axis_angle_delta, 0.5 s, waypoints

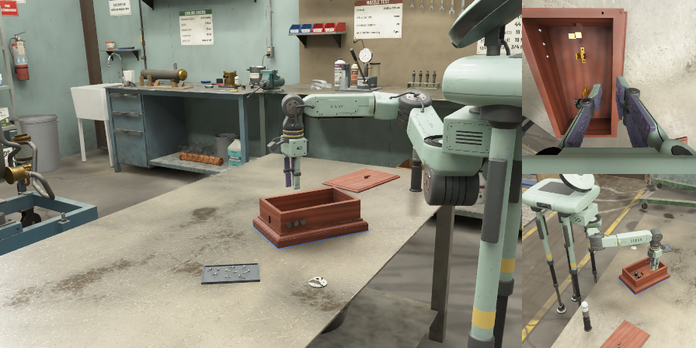R 731 -108 901, 1 -1 -100, 84 -55 1, 23. Base. Camera -62 1204 1359, 55 -79 -27, -82 -57 -3

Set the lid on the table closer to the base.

position: 0.0 0.0 0.0; rotation: 0.90 0.43 0.07 0.1
base: 3.2 -8.9 0.0
